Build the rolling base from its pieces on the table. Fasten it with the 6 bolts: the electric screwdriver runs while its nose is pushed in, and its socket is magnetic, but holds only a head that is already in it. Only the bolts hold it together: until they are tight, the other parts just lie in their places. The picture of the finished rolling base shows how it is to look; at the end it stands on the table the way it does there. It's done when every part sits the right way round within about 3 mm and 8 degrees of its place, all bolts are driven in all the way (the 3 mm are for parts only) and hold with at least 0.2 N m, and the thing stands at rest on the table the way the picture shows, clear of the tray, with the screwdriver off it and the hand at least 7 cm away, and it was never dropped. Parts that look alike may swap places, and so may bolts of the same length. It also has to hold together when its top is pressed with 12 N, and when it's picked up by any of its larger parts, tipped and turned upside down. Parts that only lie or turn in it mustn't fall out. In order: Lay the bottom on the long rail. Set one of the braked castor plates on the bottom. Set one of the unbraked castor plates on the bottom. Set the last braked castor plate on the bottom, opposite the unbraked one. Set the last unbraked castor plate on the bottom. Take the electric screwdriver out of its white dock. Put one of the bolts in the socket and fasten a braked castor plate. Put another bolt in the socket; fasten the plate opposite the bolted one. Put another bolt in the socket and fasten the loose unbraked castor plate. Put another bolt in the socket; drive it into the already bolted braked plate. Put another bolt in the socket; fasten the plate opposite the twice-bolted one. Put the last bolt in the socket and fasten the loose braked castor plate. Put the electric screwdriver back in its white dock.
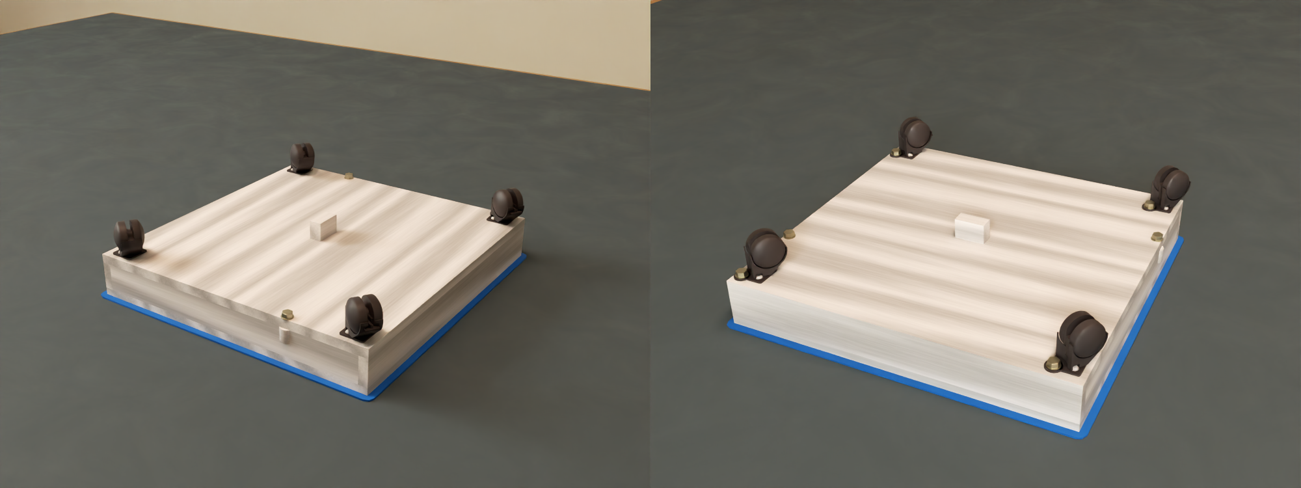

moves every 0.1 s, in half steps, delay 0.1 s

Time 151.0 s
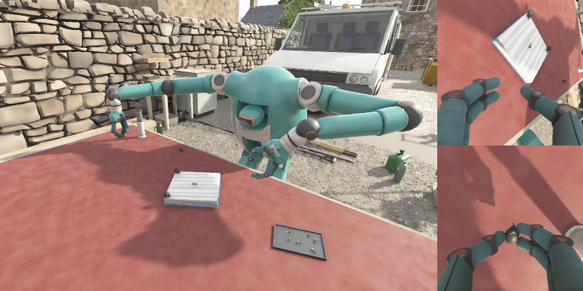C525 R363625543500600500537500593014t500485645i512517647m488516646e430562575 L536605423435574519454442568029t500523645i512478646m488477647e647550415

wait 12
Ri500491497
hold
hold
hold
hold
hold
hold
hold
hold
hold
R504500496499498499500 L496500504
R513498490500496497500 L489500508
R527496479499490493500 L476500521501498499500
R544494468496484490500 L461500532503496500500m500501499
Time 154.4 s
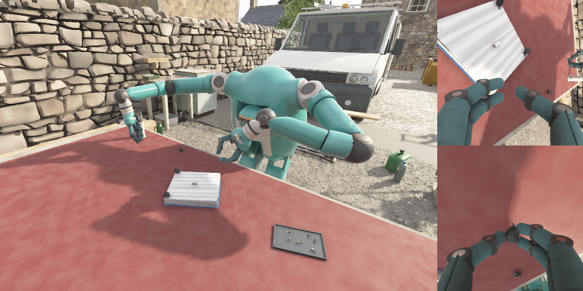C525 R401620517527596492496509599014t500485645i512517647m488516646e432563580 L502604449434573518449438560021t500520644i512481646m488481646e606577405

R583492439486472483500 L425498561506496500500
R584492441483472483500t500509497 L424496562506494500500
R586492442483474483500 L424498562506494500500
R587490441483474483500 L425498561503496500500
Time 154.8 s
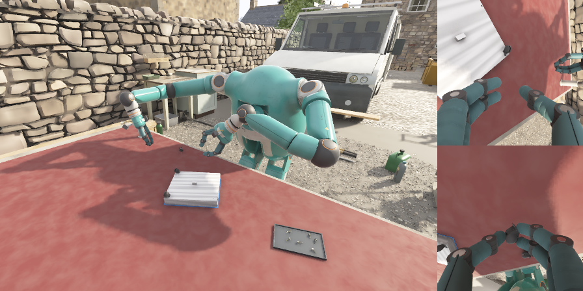C525 R420618504540591489477522595014t500485645i512517647m488516646e432568576 L485603463433572519446436555025t500522645i512479646m488479646e583582410

R586490439482474484500 L436506548503496500500
R586490439479476484500 L447516534
R586490439479476484500 L463520519
R584490441479476484500 L479516510
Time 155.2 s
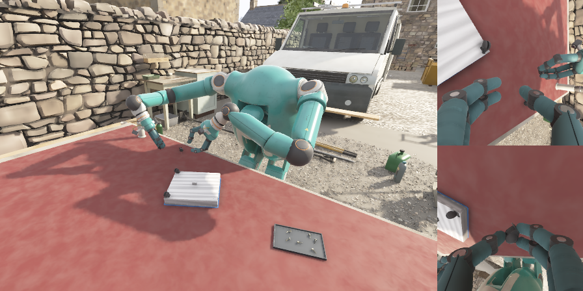C525 R441616489554583485462540583014t500485645i512517647m488516646e432576569 L473606471433572519445435553025t500522645i512479646m488479646e570584416

R583490442478476485500 L490510501
R583492442478478485500 L497504500
R576492446479480487500
R563492456482484490500
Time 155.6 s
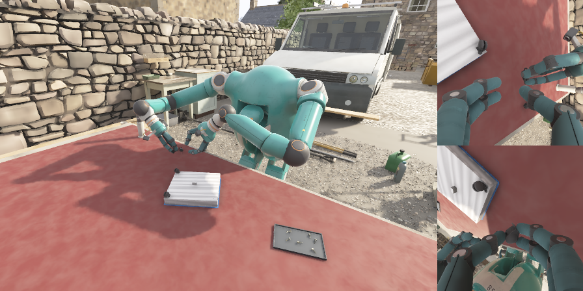C525 R456614478564575482455555570014t500485645i512517647m488516646e434583560 L472607471433572519446435553025t500522645i512479646m488479646e569585417

R546494467486490494500
R530498479490494496500
R514500492
hold
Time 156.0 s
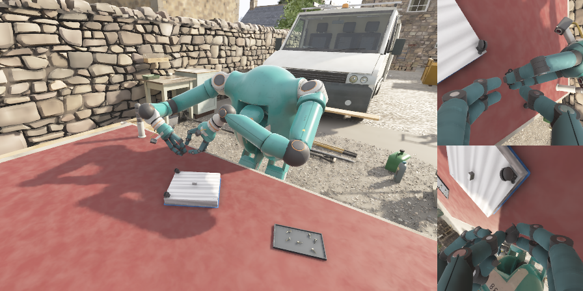C525 R464613473567571481453562563014t500485645i512517647m488516646e435587557 L472607471433572519446435553025t500522645i512479646m488479646e569585417

R500500500
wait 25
L497504500
L490508501
L486514503499502501500
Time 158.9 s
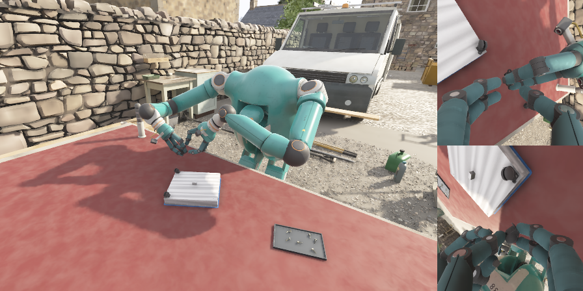C525 R464613473567571480453562563014t500485645i512517647m488516646e435587557 L472607471433572519446435553025t500522645i512479646m488479646e568585417

L483516505
L483516505
L484516504
Rt500509496 L487514504
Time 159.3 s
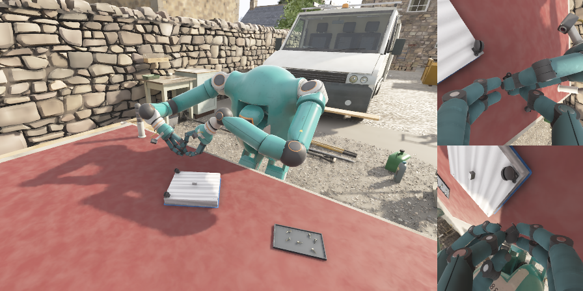C525 R464613473567571480453562563013t500486645i512517647m488516646e435587557 L468611472433572519446435554025t500522645i512479646m488479646e567587419

L489512503
L493508501
L497504500
hold
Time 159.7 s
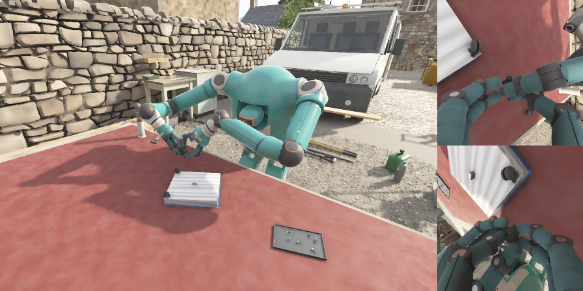C525 R464613473567571480453562563013t500486645i512517647m488516646e435587557 L466613473433571519446435554025t500522645i512479646m488479646e566588420

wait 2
Lt500496500i500504500m500504500
hold
Lt500496500i500504500m500504500
Lt500496500i500504500m500504500
Lt500496500i500504500m500504500
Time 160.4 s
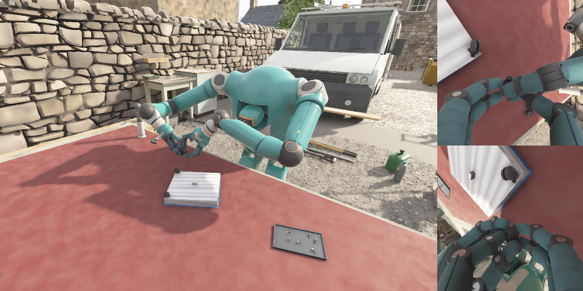C525 R464613473567571480453562563013t500486645i512517647m488516646e435587557 L466613473433571519446435554017t500517645i512483646m488483646e566588420

Lt500496500i500504500m500504500
Lt500496500i500504500m500504500
Lt500501500i500504500m500501500
Lt500497499i500501499m500502499
Lt500494497i500503498m500504498
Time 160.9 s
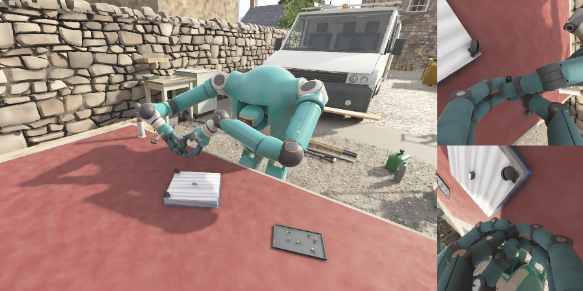C525 R464613473567571480453562563013t500486645i512517647m488516646e435587557 L466613473433571519446435554013t500516646i512486647m488486647e566588420

Lt500491497i500504498m500505498
Lt500492497
Li500505499
Rt500507498i500493498m500496499
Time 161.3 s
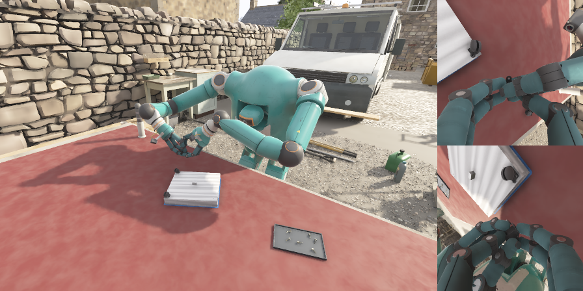C525 R464613473567571480453562563013t500486645i512517647m488516646e435587557 L466613473433571519446435554011t500514645i512486646m488487646e566588420

Rt500502499i500498499m500499499
Rt500499500i500501500m500501500 Li500505498
Rt500498500i500502500m500502500
Rt500497500i500503500m500504500 Lm500505498
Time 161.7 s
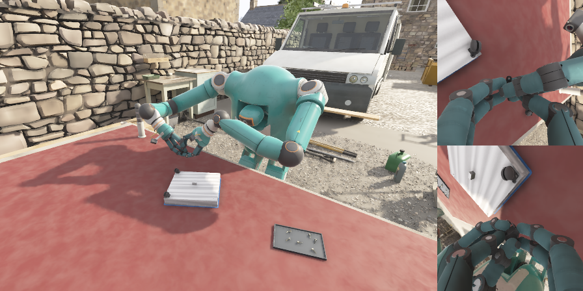C525 R464613473567571480453562563017t500483646i512518647m488517646e435587557 L466613473433571519446435554010t500514645i512486646m488487646e566588420

Rt500496500i500504500m500505500
Rt500494500i500505500
Ri500502500
hold
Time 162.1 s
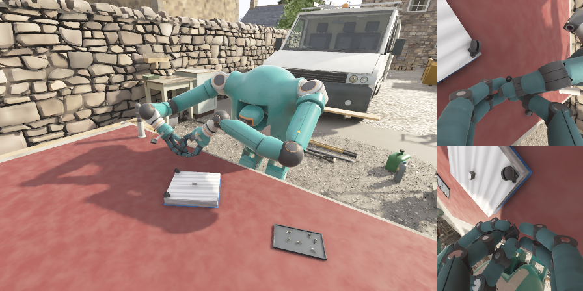C525 R464613473567571480453562563027t500478646i512522647m488522646e435587557 L466613473433571519446435554010t500514645i512486646m488487646e566588420

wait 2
R493492501
R486484505
R476474507
R470470509
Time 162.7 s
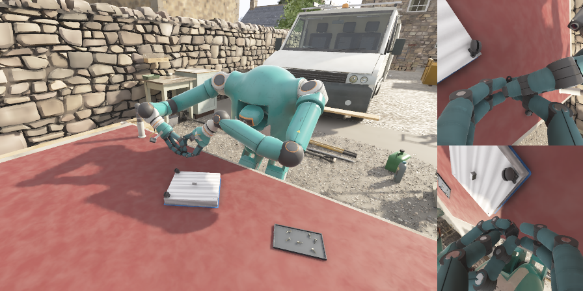C525 R461610474567571480453562563028t500477646i512522647m488522646e434585557 L466613473433571519446435554010t500514645i512486646m488487646e566588420

R474472508
R483480505
hold
R496498501
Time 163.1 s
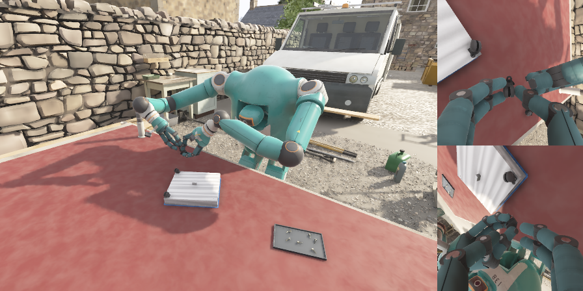C525 R457605475567571480453562563028t500477646i512522647m488522646e433582557 L466613473433571519446435554010t500514645i512486646m488487646e566588420

hold
hold
hold
hold
hold
hold
hold
hold
hold
hold
hold
hold
hold
hold
hold
hold
hold
hold
hold
hold
hold
hold
hold
hold
hold
hold
hold
hold
Lt500494498
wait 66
L501500499503498497500
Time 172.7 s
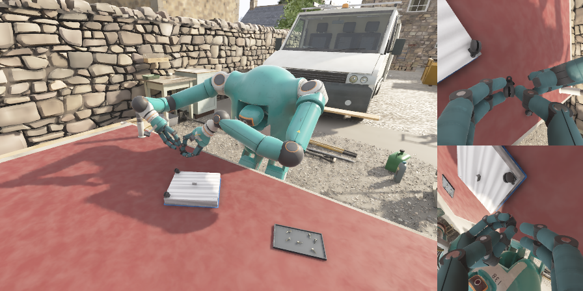C525 R457606475567571480453562563028t500477646i512522647m488522646e433582557 L466613473433571519446435554010t500514645i512486646m488487646e566588420

L507500496507494496500
L514500492511486492500
L526502486517478486500
L534500481523468481500
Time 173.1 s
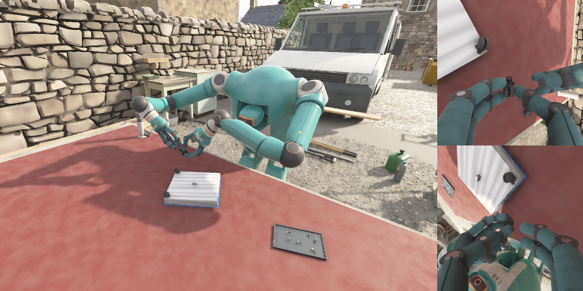C525 R457605475567571480453562563028t500477646i512522647m488522646e433582557 L469613471435574519437435543010t500514645i512487646m488487646e567589420

L543502475529458475500
L550502474532452472500
L551504473530450474500e523508495
L550504471529448472500
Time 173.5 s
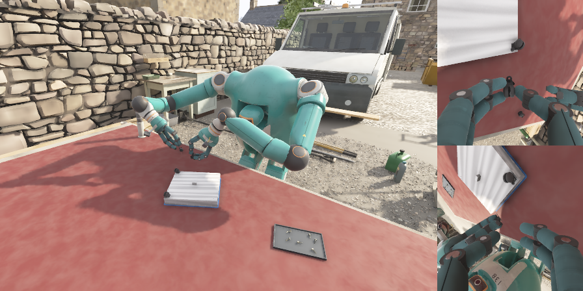C525 R457605475567571480453562563028t500477646i512522647m488522646e433582557 L480614465444582515418443504010t500514645i512487646m488487646e572592419

L550502471527446474500
L551502473526446475500i500505498
L551502470525444474500
L547504468522444474500
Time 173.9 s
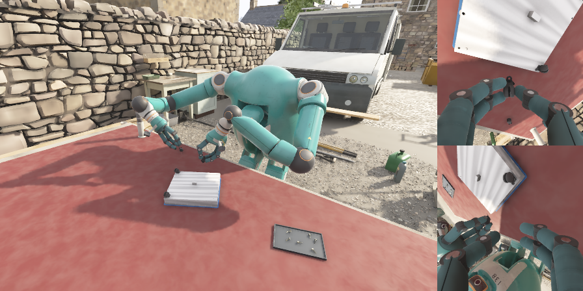C525 R457606475567571480453562563028t500477646i512522647m488522646e433582557 L493614458457590511418466454010t500514645i512487646m488487646e577594419

L543502467520442475500
L537504464519440476500m500504499e511492492
L529504461516442476500e509474480
L521502455515442478500e506456469
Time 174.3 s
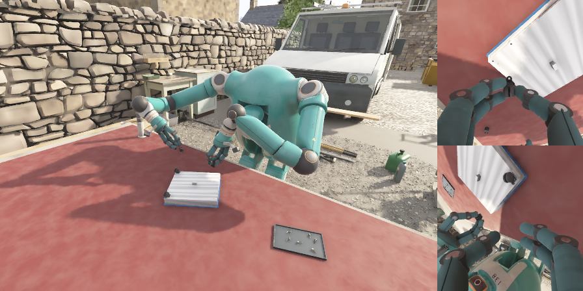C525 R457605475567571480453562563028t500477646i512522647m488522646e433582557 L500615451468594508438485423010t500514645i512487646m488486646e580592417

L512502449515440478500e503446466
L505502445512438478500m500505498e496454476
L500502442507436479500e493454481
L497504442506438480500e489460486
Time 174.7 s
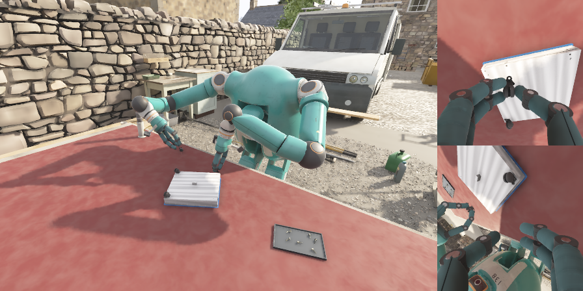C525 R457605475567571480453562563028t500477646i512522647m488522646e433582557 L502616439481598504479500402010t500514645i512487646m488487646e579582411

L494502439505438482500e489456486
L495504441503438483500e485462490
L494502439500438483500e483458491
L495504441499436482500
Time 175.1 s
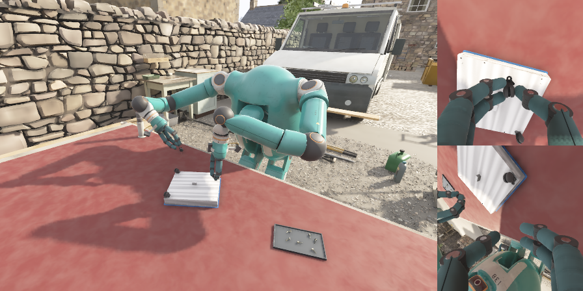C525 R457606475567571480453562563028t500477646i512522647m488522646e433582557 L501617426493600500525502403010t500514645i512487646m488487646e576573409

L494502439496436484500e475474500
L494508445495440486500e476468498
L495508449493446487500
L496512459493458490500
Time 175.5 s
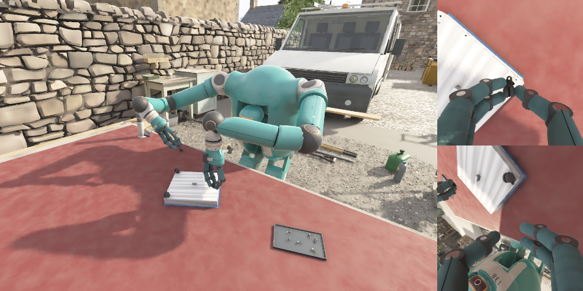C525 R457605475567571480453562563028t500477646i512522647m488522646e433582557 L500618412506600497568493427010t500514645i512487646m488487646e571567409

L500524477496476493500
L500526489497488497500
L500524497
L499516501
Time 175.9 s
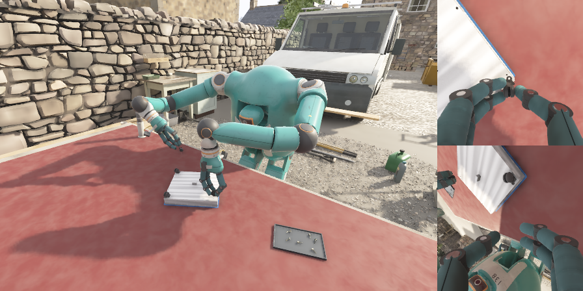C525 R457605475567571480453562563028t500477646i512522647m488522646e433582557 L500624410509599496574490433010t500514645i512487646m488487646e569569410

L499508501
hold
hold
hold
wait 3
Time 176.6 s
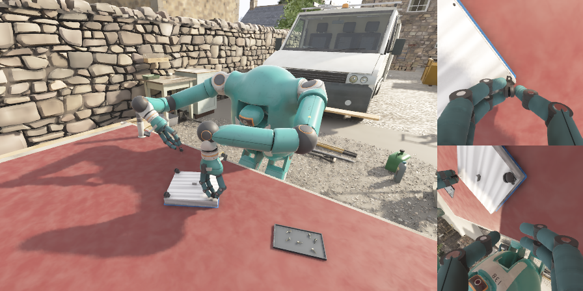C525 R457606475567571480453562563028t500477646i512522647m488522646e433582557 L500624410509599496574490433010t500514645i512487646m488487646e569570410

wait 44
L501500501501502504500
L501502504500504508500
L503504503501502507500
L501504501
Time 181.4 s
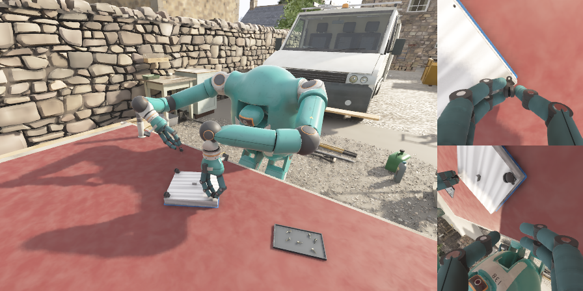C525 R457605475567571480453562563028t500477646i512522647m488522646e433582557 L500624411505600496573494432010t500514645i512487646m488487646e572570409

L500504500
L500504500
L500504500
L500504500
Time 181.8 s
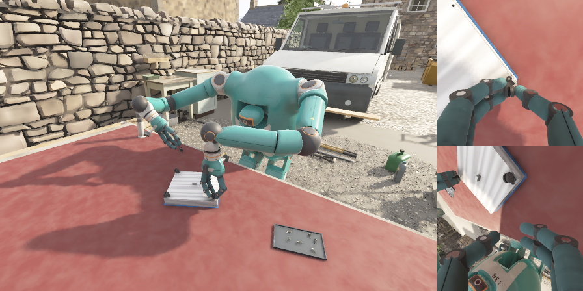C525 R457605475567571480453562563028t500477646i512522647m488522646e433582557 L500625411505600496573494432010t500514645i512487646m488487646e572571409

L500504500
L500504500
hold
hold
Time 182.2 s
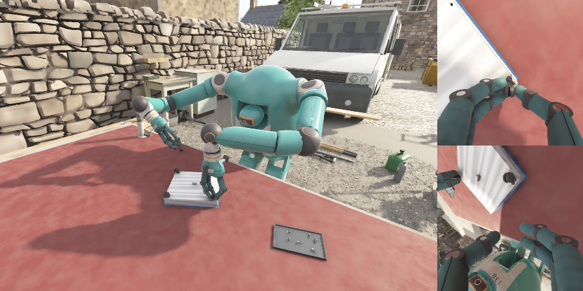C525 R457606475567571480453562563028t500477646i512522647m488522646e433582557 L500626411505600496573494432010t500514645i512487646m488487646e572571409

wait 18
Lm500505498
hold
hold
hold
hold
hold
hold
hold
Lt500495498i500504499m500504499
Lt500498499i500502499m500502499
Lt500501500i500499500m500499500
Lt500502500i500498500m500498500
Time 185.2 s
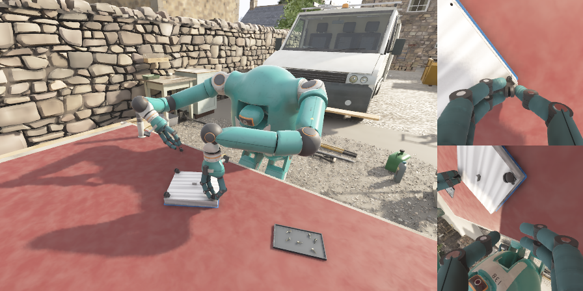C525 R457606475567571480453562563028t500477646i512522647m488522646e433582557 L500626411505600496573494432012t500515645i512486646m488486646e572571409

Lt500500499i500499500m500499500
Lt500501500i500499500m500499500
Lt500502500i500498500m500498500
hold
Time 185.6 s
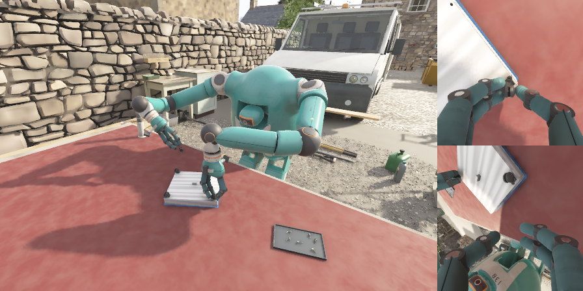C525 R457606475567571480453562563028t500477646i512522647m488522646e433582557 L500626411505600496573494432015t500516645i512484646m488484646e572571409

Lt500503500i500498500m500498500
Lt500504500i500496500m500496500
Lt500504500i500496500m500496500
hold
